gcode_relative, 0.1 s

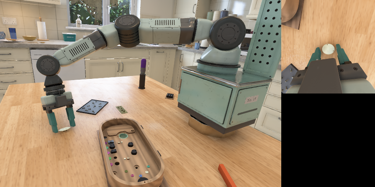R 568 -195 19, -10 32 -94, 95 30 0, 54. Camera 606 414 370, -47 -81 -35, -87 48 7

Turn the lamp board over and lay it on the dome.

G91 G1 X0.0 Y0.0 Z0.0 A0.0 B0.0 C0.0 S50.7
